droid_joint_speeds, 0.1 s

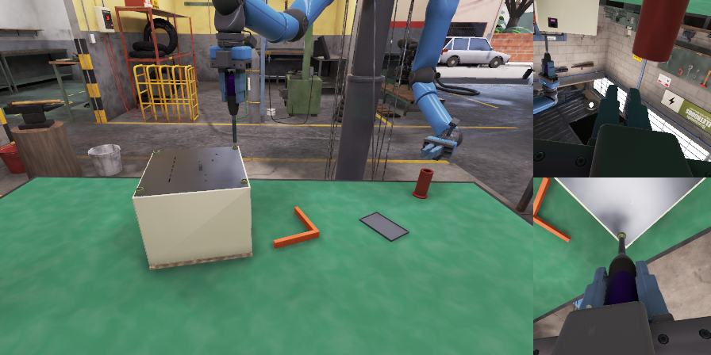R joints 24 54 51 0 -105 -11, 658 -477 346, 0 0 -100, -23 -97 0, 31. L joints 18 -12 71 107 -62 55, 457 136 144, 76 -65 -2, 65 76 1, 12. Torso joints 802. Base. Camera 1379 -281 492, -88 -13 -46, -15 99 1

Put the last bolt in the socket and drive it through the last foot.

[0.01, -0.02, 0.02, 0.00, 0.00, -0.01, 0.77, 0.00, 0.00, 0.00, 0.00, 0.00, 0.00, 0.88, 0.000, 0.000, 0.000, 0.00]
